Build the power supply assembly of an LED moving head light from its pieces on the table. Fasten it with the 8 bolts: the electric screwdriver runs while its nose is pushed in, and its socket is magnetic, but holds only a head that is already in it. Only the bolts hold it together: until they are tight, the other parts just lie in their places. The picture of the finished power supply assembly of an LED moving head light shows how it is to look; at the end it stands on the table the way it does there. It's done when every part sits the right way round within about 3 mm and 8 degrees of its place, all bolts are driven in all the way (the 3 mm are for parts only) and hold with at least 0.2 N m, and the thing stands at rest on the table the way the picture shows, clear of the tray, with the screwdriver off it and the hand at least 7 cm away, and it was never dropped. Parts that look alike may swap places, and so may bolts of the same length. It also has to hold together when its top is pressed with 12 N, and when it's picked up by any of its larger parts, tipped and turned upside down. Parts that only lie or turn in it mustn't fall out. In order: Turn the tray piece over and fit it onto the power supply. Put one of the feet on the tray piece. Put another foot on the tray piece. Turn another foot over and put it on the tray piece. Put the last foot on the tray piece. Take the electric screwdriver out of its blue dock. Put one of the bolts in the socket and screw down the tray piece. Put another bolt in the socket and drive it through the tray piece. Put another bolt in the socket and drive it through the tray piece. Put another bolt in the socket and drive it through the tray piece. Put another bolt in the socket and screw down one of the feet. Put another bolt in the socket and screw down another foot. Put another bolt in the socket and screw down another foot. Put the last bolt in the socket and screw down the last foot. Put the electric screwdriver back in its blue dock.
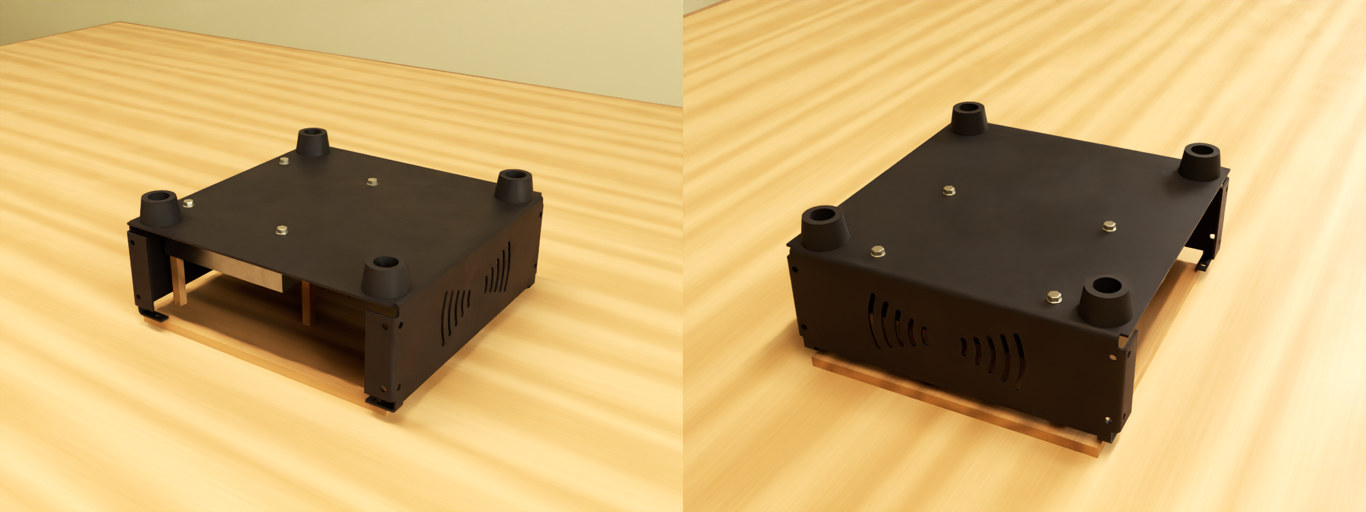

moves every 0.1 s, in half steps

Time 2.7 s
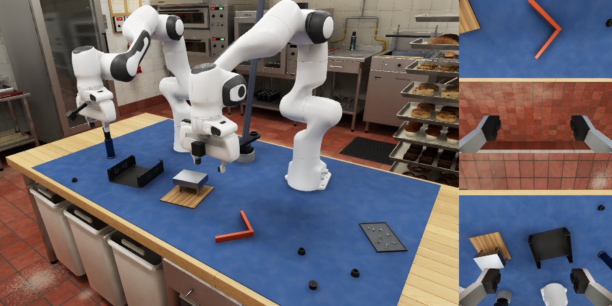C523 R373599550500600500421500561080e421516655 L481605474500600500579500439080e560514555

hold
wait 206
R500506506500500500497
R498516516500498500500
R496530531500496500491
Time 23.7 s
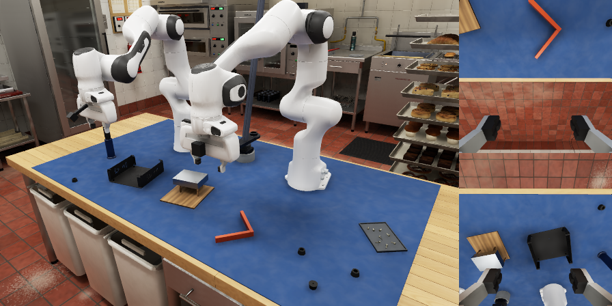C523 R373601552500600500420500561072e421516656 L481605474500600500579500439080e560514555

R493542548500494500500
R491552561500492500493
R491558569500492500500
R493564573500492500492
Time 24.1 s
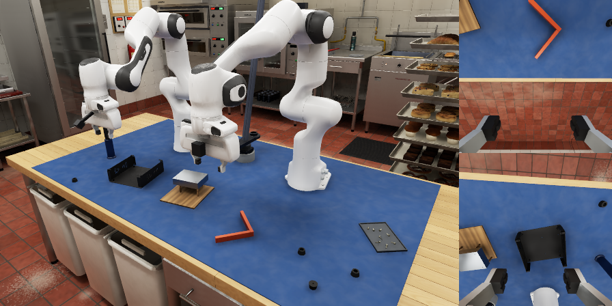C523 R371612565500600500417500556057e423514661 L481605474500600500579500439080e560514555

R491564575500492500500
R490564576500490500493
R491564575500490500500
R493564571500492500493
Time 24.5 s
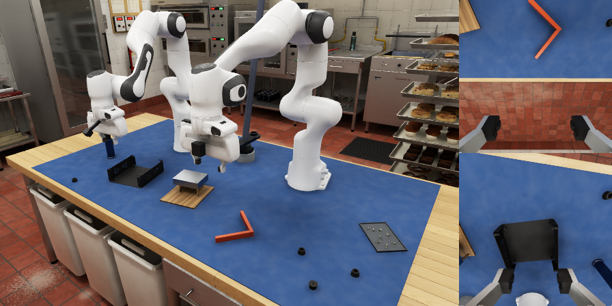C523 R369626581500600500413500550043e424513665 L481605474500600500579500439080e560514555

R491564572500492500500
R490566573500492500493
R490566573501492501500
R488566572501492501493
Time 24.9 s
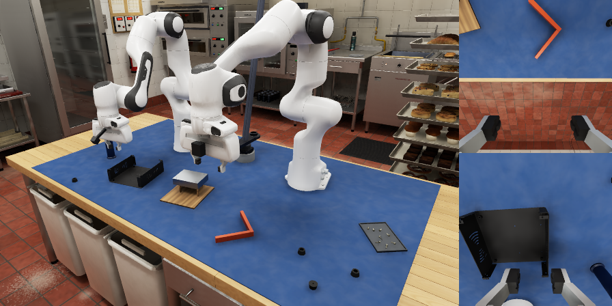C523 R367640596500600500410500544029e422513666 L481605474500600500579500439080e560514555

R491566569500492500500
R496564559500492500500
R498558541
R498550524
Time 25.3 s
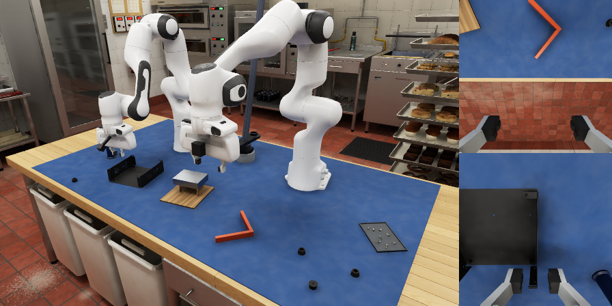C523 R366653607500600500408500540028e417515662 L481605474500600500579500439080e560514555

R498542510
R500528503500500500503
R500512500
hold
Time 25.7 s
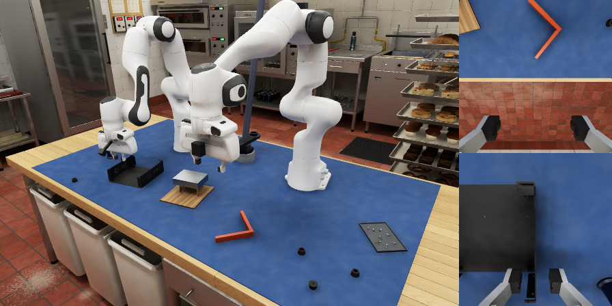C523 R365658608500600500408500540031e413517658 L481605474500600500579500439080e560514555

R500500500500500500495
hold
hold
hold
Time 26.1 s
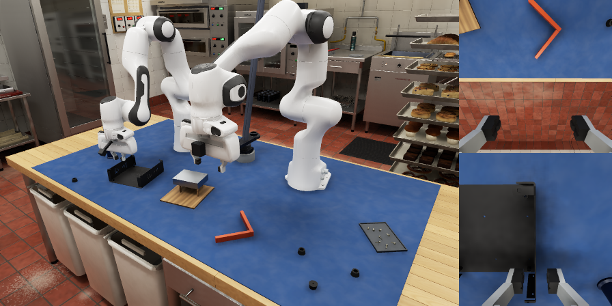C523 R365658608500600500408500540026e413517658 L481605474500600500579500439080e560514555

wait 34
R499502499
R499506499
R499508499
R499510499
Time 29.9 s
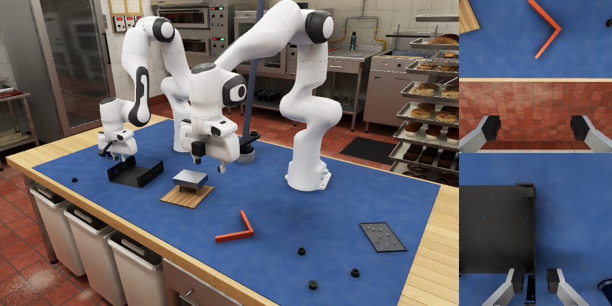C523 R365659608500600500408500540026e412517657 L481605474500600500579500439080e560514555

R500510497
R501512499
R500510500
R500510500
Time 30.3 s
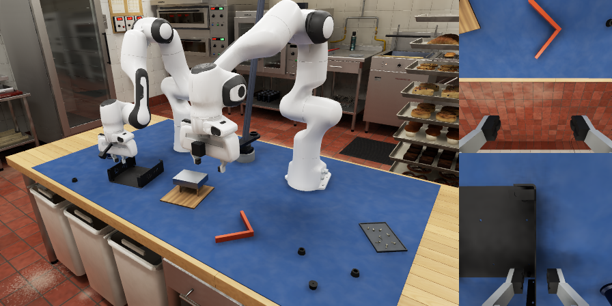C523 R365661607500600500408500540026e411519655 L481605474500600500579500439080e560514555

R500510500
R500512500
R500510500
R501510499
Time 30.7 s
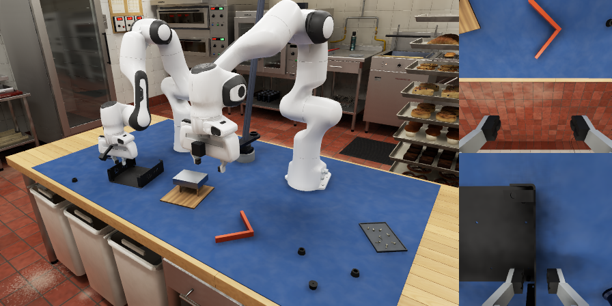C523 R365663607500600500408500540026e409520653 L481605474500600500579500439080e560514555

R501510499
R500510500
R500510500
R501510501
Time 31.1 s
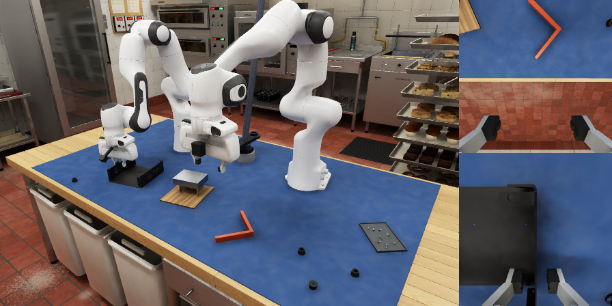C523 R365665607500600500408500540026e408521652 L481605474500600500579500439080e560514555

R501512501
R499510501
R499510501
R500506500
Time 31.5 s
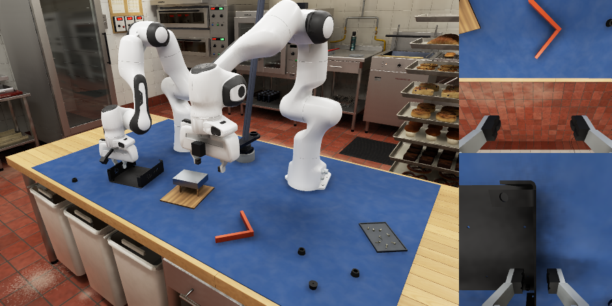C523 R365667607500600500408500540026e406522650 L481605474500600500579500439080e560514555

hold
hold
R500500500500500500474
hold
hold
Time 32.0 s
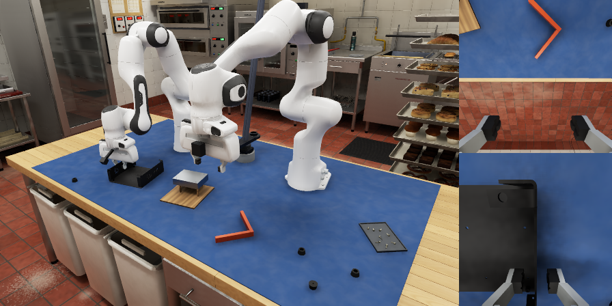C523 R365668607500600500408500540023e406522650 L481605474500600500579500439080e560514555

hold
hold
hold
hold
R500500500500500500500
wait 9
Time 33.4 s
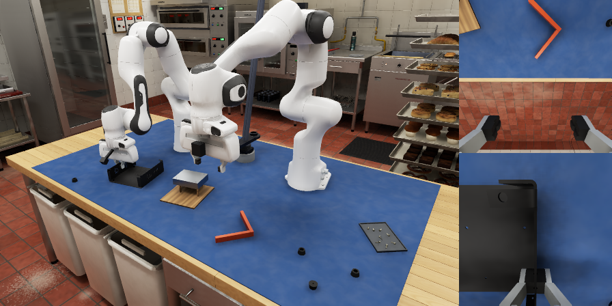C523 R365668607500600500408500539001e406522650 L481605474500600500579500439080e560514555

hold
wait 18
R500488500 L497496511499508501500
R500470500 L494494525500518503495
R503448497500502497500 L489488546497530506500
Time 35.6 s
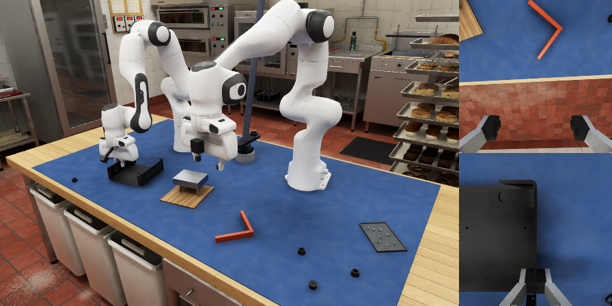C523 R365664608499600501408499540001e408521651 L480604478498600500573501432079e561513556

R507432496502504493500 L489486561496540507490
R520430492505510485500 L484478576494548508500
R534434489509516475500 L485480583494552506496
R547438486513520468500 L484478584493554507500
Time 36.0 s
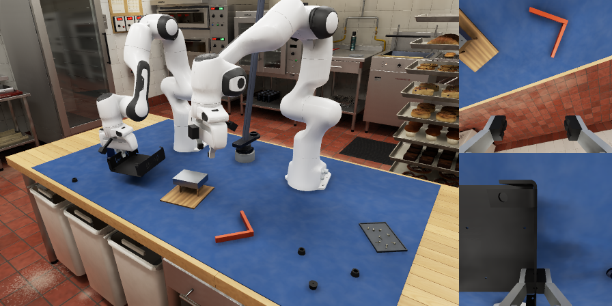C523 R371651606511599506412507548001e416515661 L477600494492600497544500410066e567511566

R554438484516524465500 L484480584491554508496
R563438479518524464500 L484480582491554508500
R568440476521524464500 L484480582490554507495
R576446472522524462500 L485478583489554505500
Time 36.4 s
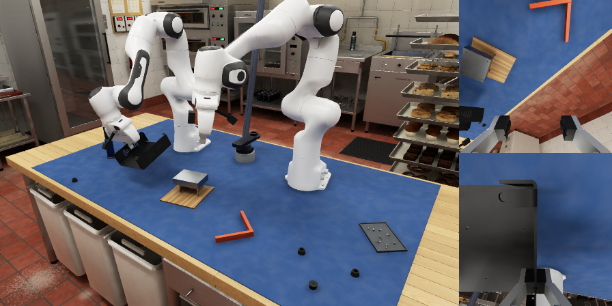C523 R384640602535592516426517565001e421513665 L473596511485599494505494400057e576510575

R581452469523524464500 L485478589489554505496
R586456468525522462500 L487480590489554505500
R589458465526520464500 L485480589487552504496
R589462462528520462500 L482480586486552505500
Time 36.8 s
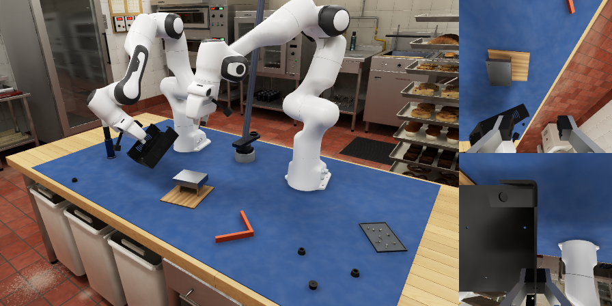C523 R402631596558577525442518580001e421514662 L470592530479597491466484407049e585511581

R589464460529518464500 L482478583486554505495
R586468460531518465500 L484480582484554504500
R584470458531516465500 L484480584482552504496
R579474461529514467500 L484482584482552504500
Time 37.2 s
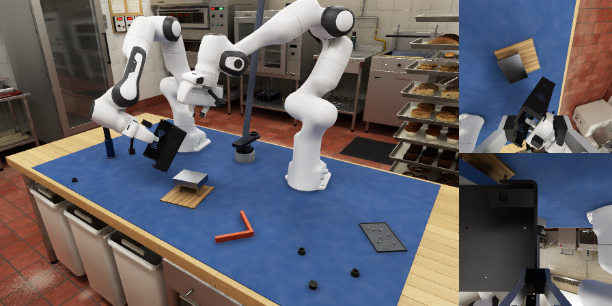C523 R420625588577555533456508590001e418517654 L466587548472595488434472430040e592513583

R572478462528512468500 L482480583482552504497
R556480469520508475500 L481492573483548502500
R537484475515506481500 L479508565484542501500
R520488484 L478530543489528500500
